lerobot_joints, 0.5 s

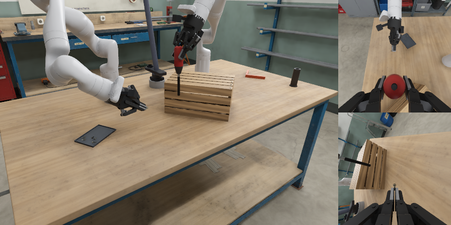R joints -54 53 -29 92 -26 70 69, 486 -385 142, 4 81 -58, 42 -54 -72, 2. L joints 28 38 -26 62 -8 59 -132, 482 -198 325, 0 -54 -84, -100 1 -1, 37. Camera 1245 -787 534, -73 52 -44, 58 82 0
{"right_j1.pos": -53.7, "right_j2.pos": 52.6, "right_j3.pos": -28.8, "right_j4.pos": 91.8, "right_j5.pos": -25.9, "right_j6.pos": 69.7, "right_j7.pos": 69.2, "right_grip.pos": 2, "left_j1.pos": 27.5, "left_j2.pos": 37.8, "left_j3.pos": -26.4, "left_j4.pos": 62.3, "left_j5.pos": -7.9, "left_j6.pos": 58.5, "left_j7.pos": -131.8, "left_grip.pos": 43}

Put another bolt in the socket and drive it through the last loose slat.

{"right_j1.pos": -57.1, "right_j2.pos": 67.3, "right_j3.pos": -40.3, "right_j4.pos": 90.9, "right_j5.pos": -25.4, "right_j6.pos": 68.0, "right_j7.pos": 96.3, "right_grip.pos": 0, "left_j1.pos": 27.5, "left_j2.pos": 37.8, "left_j3.pos": -26.3, "left_j4.pos": 63.4, "left_j5.pos": -8.0, "left_j6.pos": 57.4, "left_j7.pos": -131.5, "left_grip.pos": 32}
